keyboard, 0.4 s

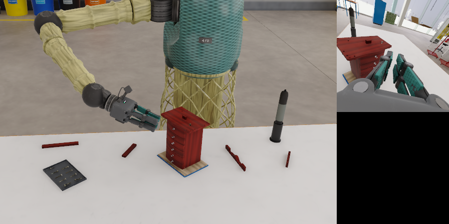R -35 646 1088, 91 28 -29, -30 -3 -95, 13. Base. Camera 854, 1 49 87, 100 -3 0

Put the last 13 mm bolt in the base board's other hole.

> a47 f17 s6 i4 e13 j7
